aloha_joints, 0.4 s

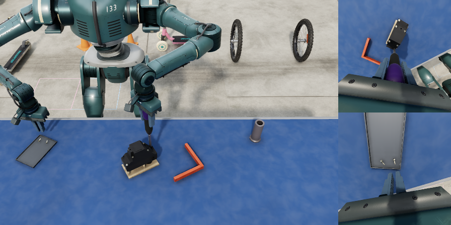R joints 54 62 -79 114 66 -77 -118, 373 -273 50, 0 1 -100, -15 -99 -1, 8. L joints 94 44 -94 96 -87 88 5, 486 205 223, 0 1 -100, -73 -68 -1, 35. Torso joints 407. Base. Camera 1233 290 1035, -69 -1 -72, 0 100 -1
[1.648, 0.764, -1.648, 1.675, -1.517, 1.544, 0.085, 0.32, 0.946, 1.089, -1.386, 1.991, 1.156, -1.348, -2.062, 0.07, 0.407, 0.000, 0.000, 0.000]

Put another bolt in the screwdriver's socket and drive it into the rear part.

[1.637, 0.767, -1.654, 1.677, -1.528, 1.528, 0.085, 0.00, 0.934, 1.054, -1.391, 1.896, 1.152, -1.313, -2.123, 0.08, 0.407, 0.000, 0.000, 0.000]
